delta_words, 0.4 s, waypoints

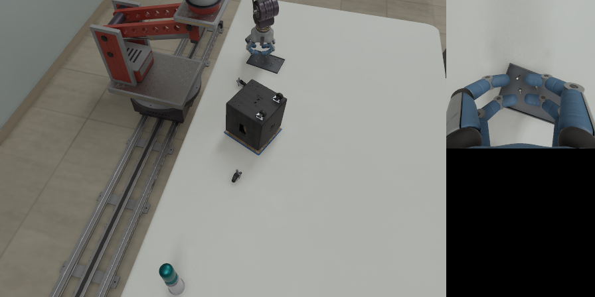R 162 968 1139, 1 98 22, 100 0 -7, 22, tips 18 -24 131, 18 15 131, -18 14 131, -18 -13 130. Base. Camera 1001, 0 84 54, 100 0 0

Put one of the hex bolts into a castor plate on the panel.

R down 12 away 3 cw 1 close 13t500511500i500498500m500498500r500502500 B500500500
